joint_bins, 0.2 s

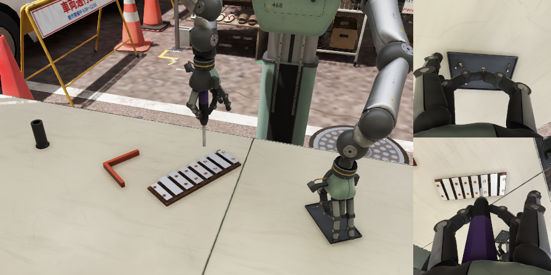R joints 111 36 -120 105 -68 12 11, 523 -203 220, -1 1 -100, -83 56 1, 22, tips 0 -22 144, 23 87 142, 0 18 145, -23 78 145. L joints 64 17 -63 38 -77 -25 132, 663 197 36, 4 -8 -100, -86 -52 1, 0, tips 0 8 128, 23 -78 145, 0 -6 130, -23 -84 143. Torso joints 776. Base. Camera 1503 81 808, -80 -23 -56, -28 96 1

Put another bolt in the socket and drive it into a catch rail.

124 114 136 119 125 131 148 14 128 128 128 128 128 128 128 128 128 128 128 128 115 149 146 169 128 140 133 0 128 128 128 128 128 128 128 128 128 128 128 128 128 128 128 128
